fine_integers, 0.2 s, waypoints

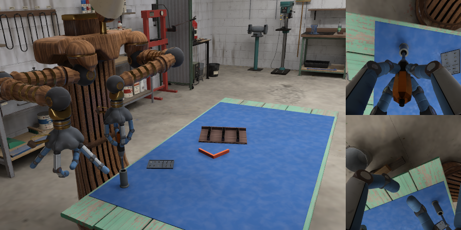R 473 -748 288, 0 0 -100, -33 94 0, 28, tips 0 -24 163, 146 0 157, 0 24 163, -144 0 159. L 402 -372 245, 0 -1 -100, -81 58 0, 25, tips 0 20 179, 22 -1 178, 0 -24 179, -23 -1 179. Base. Camera 1338 -1448 866, -48 81 -33, 87 50 -3
47288,-74848,28827,-5310,30937,-60,2771,0,-2377,16296,14632,1,15726,2,2354,16284,-14424,22,15922,40166,-37216,24457,14302,-27919,111,2467,0,2027,17914,2176,-63,17840,-49,-2400,17925,-2276,-70,17868,0,0,0

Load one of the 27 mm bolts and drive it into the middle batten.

47252,-74817,28772,-5310,30938,-51,2801,0,-2362,16253,14583,1,15737,2,2380,16220,-14674,22,15678,40094,-37188,26569,14306,-27918,45,1021,0,-476,16409,-1023,37,15646,-32,1262,15551,1144,54,15544,-3,3,-5
